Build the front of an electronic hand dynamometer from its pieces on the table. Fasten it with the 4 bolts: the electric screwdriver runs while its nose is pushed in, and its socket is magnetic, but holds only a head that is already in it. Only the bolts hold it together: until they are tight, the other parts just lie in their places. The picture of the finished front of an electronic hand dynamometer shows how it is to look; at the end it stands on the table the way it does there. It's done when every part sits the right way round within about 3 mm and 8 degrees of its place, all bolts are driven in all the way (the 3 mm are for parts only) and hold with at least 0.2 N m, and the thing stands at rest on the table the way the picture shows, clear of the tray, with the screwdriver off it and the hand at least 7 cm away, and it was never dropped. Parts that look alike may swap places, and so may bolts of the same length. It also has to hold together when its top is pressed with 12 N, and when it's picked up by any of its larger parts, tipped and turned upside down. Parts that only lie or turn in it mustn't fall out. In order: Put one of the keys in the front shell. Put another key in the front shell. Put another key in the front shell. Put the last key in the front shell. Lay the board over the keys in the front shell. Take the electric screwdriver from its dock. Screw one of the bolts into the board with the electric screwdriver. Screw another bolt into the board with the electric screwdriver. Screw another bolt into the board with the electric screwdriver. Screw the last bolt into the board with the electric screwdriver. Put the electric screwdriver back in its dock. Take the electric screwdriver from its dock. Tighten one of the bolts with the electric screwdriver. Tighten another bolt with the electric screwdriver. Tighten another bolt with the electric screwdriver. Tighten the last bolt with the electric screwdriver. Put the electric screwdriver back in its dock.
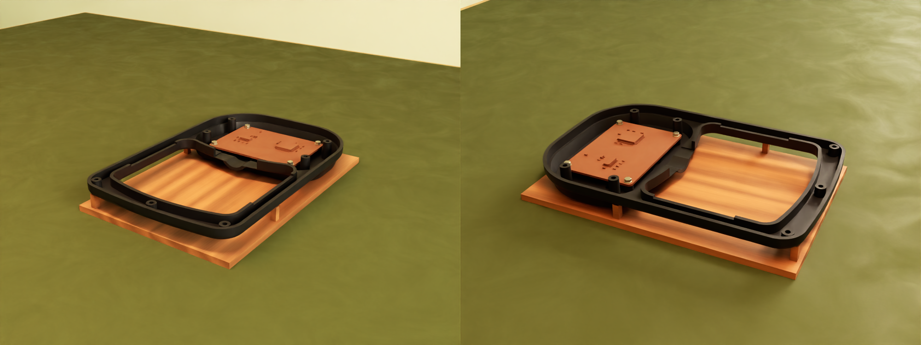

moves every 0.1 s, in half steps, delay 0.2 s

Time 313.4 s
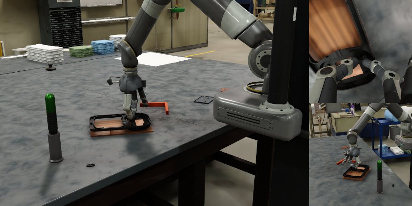C517 R472626614499600499525501597009t500483676i530621660m500515678r470621660e522489564

R500478500
R502480500
R502488500
R500496500
hold
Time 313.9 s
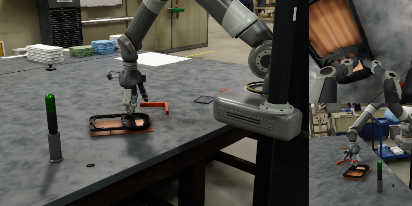C517 R472621614499600499525501597009t500483676i530624658m500515678r470624658e524486562

hold
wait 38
Rt500497500m500502500
R498494490500504500500
R495486477500506500500t500498500
R491482459500508500500
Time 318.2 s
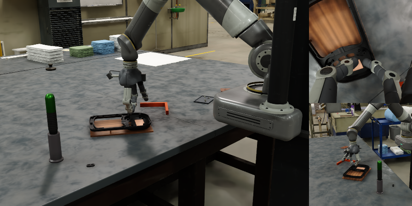C517 R472620614499600499524501597010t500483676i530624658m500516678r470624658e524486562

R487480448500512500500
R482480434500516498500
R478482419500520498500
R479488411500522500500
R480494410500522500500
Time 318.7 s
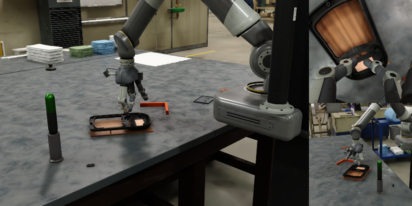C517 R469616602499600499535501594013t500481676i530623658m500517678r470624658e525482554

R479498411500522500500
R478500409500522500500
R476502409498520500500
R476502407498520500500e496504444
R478502407500522500500
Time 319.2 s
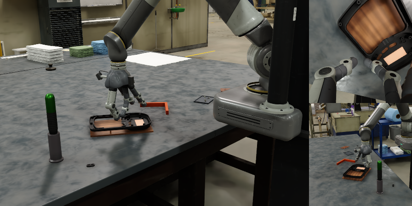C517 R462614577499600500554501584013t500481676i530623658m500517678r470624658e526479538

R479498404500522500500
R480498408498522500500
R479500411498522500500
R478502409500520500500
R476502407500520500500
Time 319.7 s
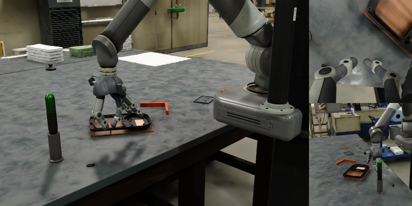C517 R456614551498600499571502571013t500481676i530623658m500517678r470623658e526480523

R477508411500522500500
R477514415498520500500
R480520425498518502500
R484524438500516502500
R489526451500510500500
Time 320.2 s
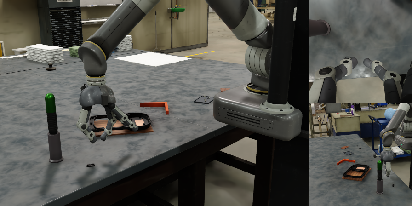C517 R450616526499600499584502554013t500481676i530623658m500517678r470623658e526484508

R492524465498506500500
R496518482498504502500
R500512492
R502508498500500500500
hold
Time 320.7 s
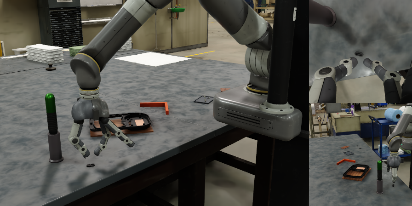C517 R446622514498600499589502546013t500481676i530623658m500517678r470623658e523490501

hold
hold
R500498500
hold
hold
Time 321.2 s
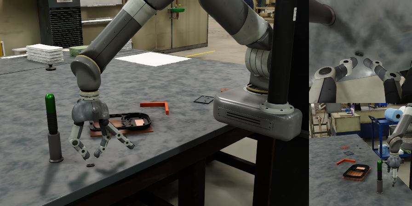C517 R446623513498600499589502546013t500481676i530623658m500517678r470623658e523490501

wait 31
R500500500500502500500
R500504500500504500500
R498510500500508500500
R496516501500514500500
R496518501500518500500
R498516502500516500500
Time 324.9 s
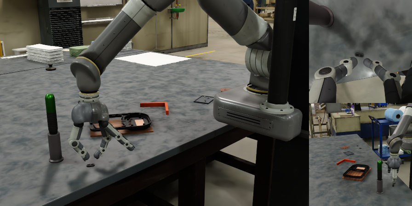C517 R446625514498600500591502541013t500481676i530623658m500517678r470623658e522491500

R498514502500512500500
R498512500500508502500
R500512500
R502510502
R502506502
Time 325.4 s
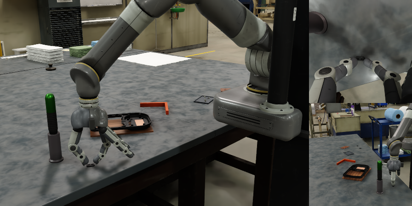C517 R446629514497600500595502530013t500481676i530623658m500517678r470623658e521494498

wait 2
R500502500
hold
Rt500502500
Rt500505500
hold
Rt500505500
Rt500505500
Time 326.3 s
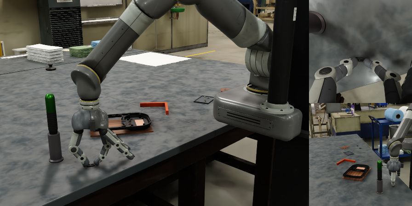C517 R446630514497600500595503530013t500481676i530623658m500517678r470623658e520495498

Rt500505500
Rt500505500
Rt500501500i500501499m500498500r500501499
R502502500500500498500t500501499i500499500m500496499r500499500
Ri500498502r500498502
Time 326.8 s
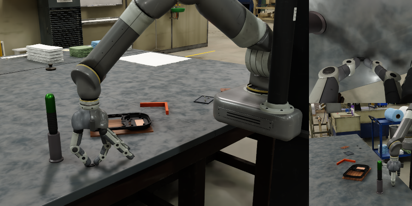C517 R446630514497600500595503530006t500488676i530623658m500518678r470623658e520495498

Ri500498502r500498502
R502500500
R502496502
R501490504i500499500r500499500
R502478510500496500500
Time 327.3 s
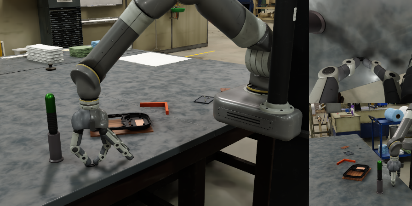C517 R446630514498600500595502530004t500487676i530620661m500515677r470620661e520495498

R504468520500492500500
R510460535500486500500i500497502r500497502
R515458548500482500500
R516462562500476500500
R518468574500470498500
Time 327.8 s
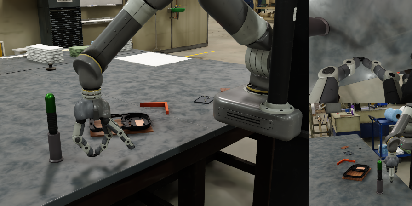C517 R448622520497600500592503538004t500487675i530618662m500515678r470618662e523490502

R520476584500466498500
R523486589500466498500
R524492591500464500500
R524496591502464500500
R524498591502464498500
